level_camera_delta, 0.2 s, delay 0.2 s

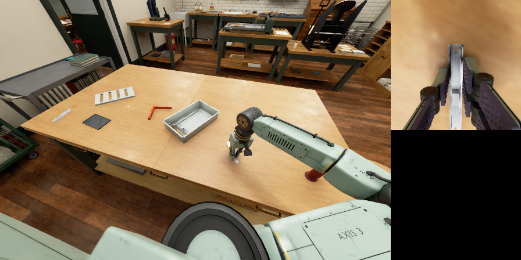R 197 564 355, 0 100 0, -99 0 -14, 16. Base. Head 17 47. Camera 1342, 0 73 68, 100 0 0

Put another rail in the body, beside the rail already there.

R500489500500500500492 B500500500
